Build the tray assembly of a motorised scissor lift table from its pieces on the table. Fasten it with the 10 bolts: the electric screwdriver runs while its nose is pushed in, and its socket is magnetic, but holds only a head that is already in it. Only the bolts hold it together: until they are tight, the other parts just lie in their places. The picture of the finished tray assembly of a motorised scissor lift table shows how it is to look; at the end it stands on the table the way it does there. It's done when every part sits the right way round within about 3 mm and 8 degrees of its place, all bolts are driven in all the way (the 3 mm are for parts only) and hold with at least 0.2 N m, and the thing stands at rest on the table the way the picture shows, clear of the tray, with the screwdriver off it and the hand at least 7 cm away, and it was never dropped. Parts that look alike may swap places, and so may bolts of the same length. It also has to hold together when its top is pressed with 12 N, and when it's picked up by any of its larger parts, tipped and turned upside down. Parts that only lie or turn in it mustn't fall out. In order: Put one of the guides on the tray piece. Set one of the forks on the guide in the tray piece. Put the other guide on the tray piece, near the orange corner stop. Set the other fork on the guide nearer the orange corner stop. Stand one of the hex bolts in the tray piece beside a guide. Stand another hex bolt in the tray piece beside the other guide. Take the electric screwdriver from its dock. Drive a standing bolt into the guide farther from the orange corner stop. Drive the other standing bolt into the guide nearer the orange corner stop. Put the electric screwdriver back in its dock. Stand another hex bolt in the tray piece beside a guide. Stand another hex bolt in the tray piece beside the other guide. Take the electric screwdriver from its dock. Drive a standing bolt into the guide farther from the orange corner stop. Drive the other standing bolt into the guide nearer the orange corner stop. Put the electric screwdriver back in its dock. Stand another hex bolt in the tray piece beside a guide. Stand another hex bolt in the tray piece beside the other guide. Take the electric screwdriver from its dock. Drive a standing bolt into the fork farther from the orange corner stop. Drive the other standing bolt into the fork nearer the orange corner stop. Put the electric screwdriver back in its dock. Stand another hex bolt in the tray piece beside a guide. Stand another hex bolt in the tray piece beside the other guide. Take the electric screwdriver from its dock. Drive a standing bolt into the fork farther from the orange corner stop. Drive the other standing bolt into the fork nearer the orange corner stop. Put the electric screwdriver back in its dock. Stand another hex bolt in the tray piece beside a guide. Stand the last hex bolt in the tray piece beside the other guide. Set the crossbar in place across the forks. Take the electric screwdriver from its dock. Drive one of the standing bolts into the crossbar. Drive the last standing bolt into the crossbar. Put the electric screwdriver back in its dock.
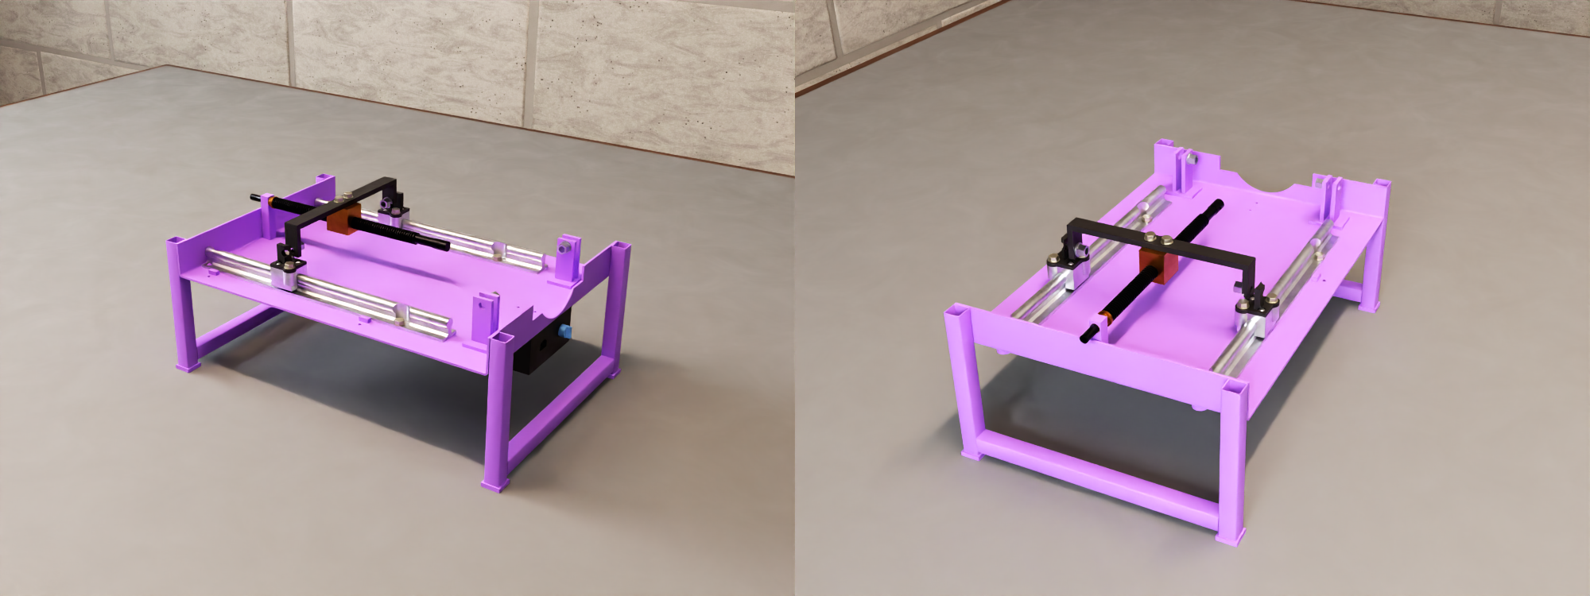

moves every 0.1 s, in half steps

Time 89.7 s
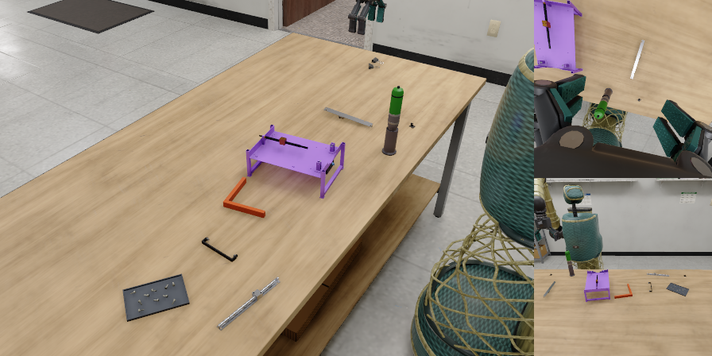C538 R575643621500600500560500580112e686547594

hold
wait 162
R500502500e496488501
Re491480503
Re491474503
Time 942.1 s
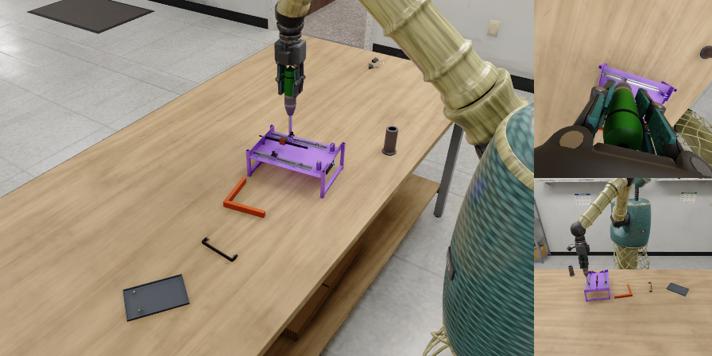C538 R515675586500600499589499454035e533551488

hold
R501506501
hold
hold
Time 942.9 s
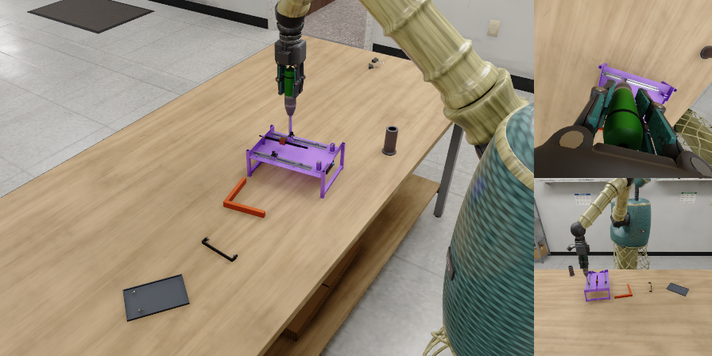C538 R515675586500600499589499454035e533551488

hold
R500508500
hold
hold
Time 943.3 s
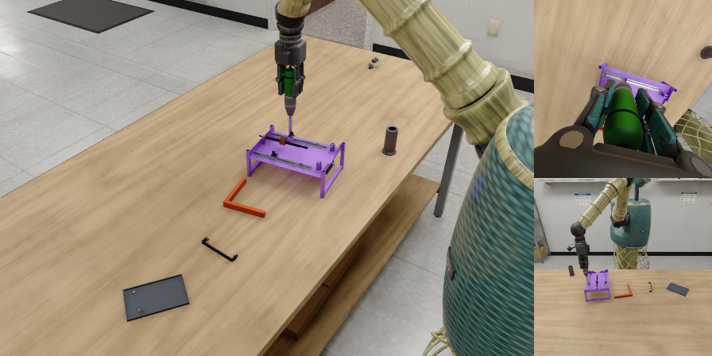C538 R515675586500600499589499454035e533551488

hold
hold
hold
Re613440583
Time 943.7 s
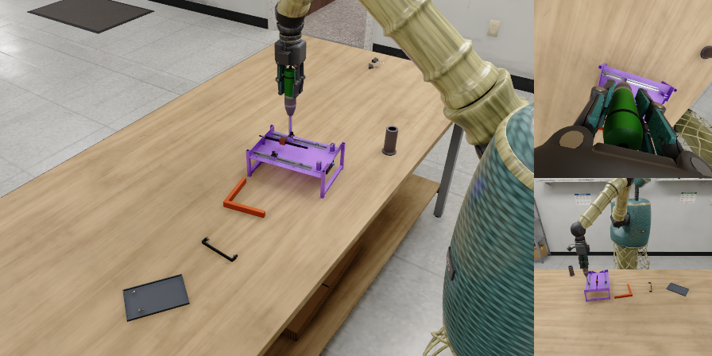C538 R515675586500600499589499454035e533551488

hold
hold
hold
hold
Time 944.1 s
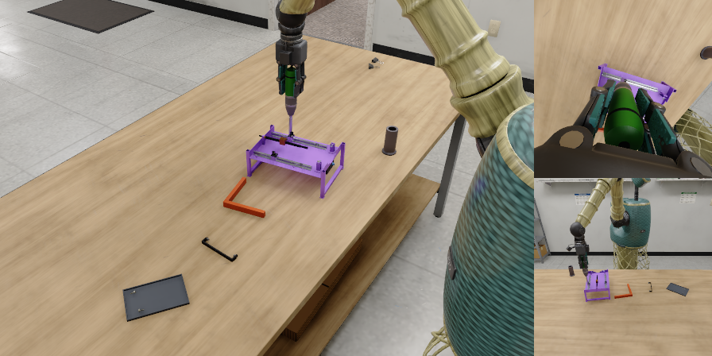C538 R516675586500600499589499454035e547543497

hold
hold
hold
hold
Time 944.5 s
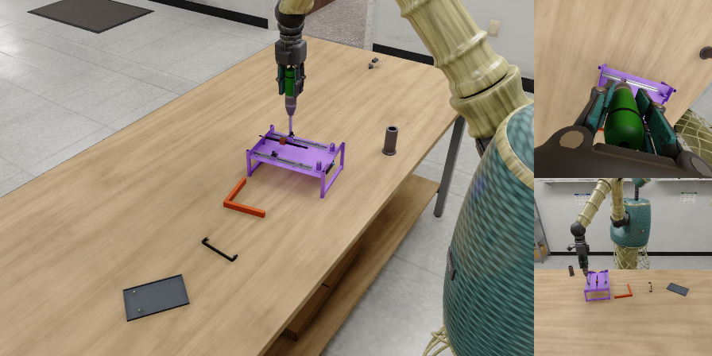C538 R516675586500600499589499454035e547543497

hold
hold
hold
hold
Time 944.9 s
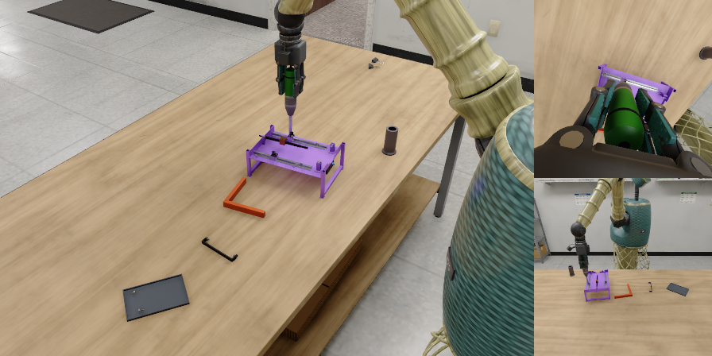C538 R515675586501600500589499454035e547544497

hold
hold
hold
hold
